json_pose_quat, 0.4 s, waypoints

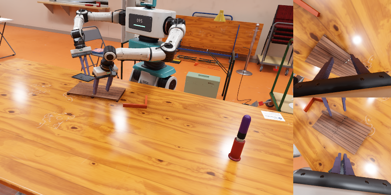R 473 -150 67, 5 41 -91, 83 -53 -19, 10. L 551 87 50, -6 -37 -93, 99 -17 0, 71. Base. Camera 1262 975 570, -71 -55 -44, -64 77 7
{"right": {"position": [0.473, -0.150, 0.067], "rotation": [0.173, -0.866, -0.453, -0.120], "gripper": 0.010}, "left": {"position": [0.551, 0.087, 0.050], "rotation": [0.123, 0.751, 0.632, -0.145], "gripper": 0.071}, "base": [0.000, 0.000, 0.000]}

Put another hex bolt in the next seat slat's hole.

{"right": {"position": [0.435, -0.237, 0.060], "rotation": [0.015, -0.929, -0.370, 0.014]}}
